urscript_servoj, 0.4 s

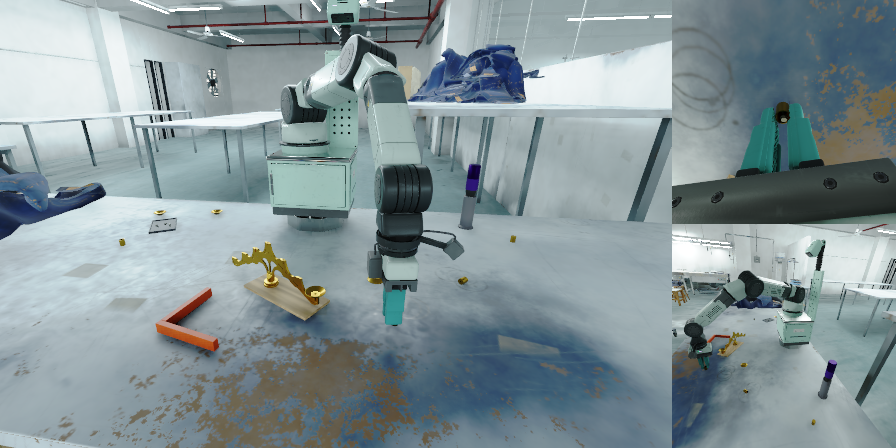R joints -37 72 -20 62 26 50 93, 553 255 52, 0 0 -100, 98 18 0, 14. Camera 1032 231 401, -92 -14 -36, -15 99 0
servoj([-0.6506, 1.2623, -0.3565, 1.0787, 0.4456, 0.8701, 1.6286])
rq_move(218)

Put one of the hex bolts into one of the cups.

servoj([-0.6437, 1.2748, -0.3587, 1.0484, 0.4431, 0.8880, 1.6329])
rq_move(225)
